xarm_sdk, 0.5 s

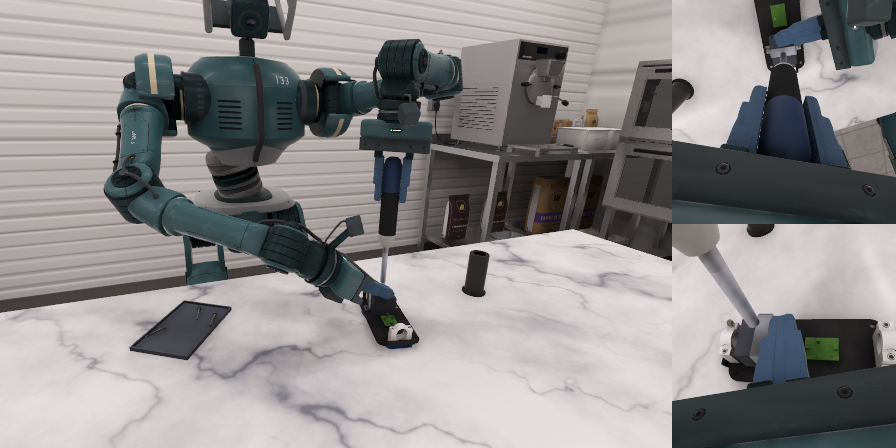R 535 123 55, 1 87 -50, 100 -1 0, 0. L 515 134 226, 1 -1 -100, -58 -82 0, 31. Base. Camera 1051 -213 373, -86 40 -31, 41 91 4
right.set_servo_cartesian([535.5, 123.2, 54.8, 180.0, -60.2, 89.6])
right.set_gripper_position(0)
left.set_servo_cartesian([514.6, 134.1, 226.3, 179.8, -0.8, -35.2])
left.set_gripper_position(237)
base.move(0.0, 0.0, 0.0)

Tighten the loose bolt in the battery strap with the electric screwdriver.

right.set_servo_cartesian([535.3, 122.7, 55.2, 179.9, -60.2, 89.7])
left.set_servo_cartesian([504.8, 96.3, 197.9, 181.2, -0.4, -35.2])
left.set_gripper_position(5)
base.move(0.0, 0.2, 0.0)
